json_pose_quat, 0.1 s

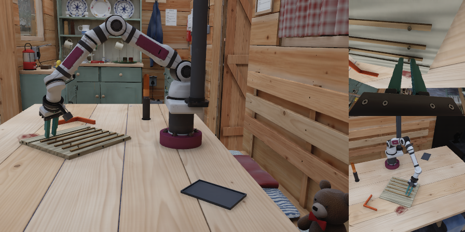R 504 -3 804, 22 -47 -86, 73 66 -17, 17. Camera 188 1221 1149, -13 -97 -22, -99 12 2
{"arm": {"position": [0.504, -0.003, 0.804], "rotation": [0.199, 0.371, 0.889, -0.179], "gripper": 0.017}}

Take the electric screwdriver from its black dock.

{"arm": {"position": [0.490, -0.022, 0.823], "rotation": [0.183, 0.369, 0.893, -0.181], "gripper": 0.051}}
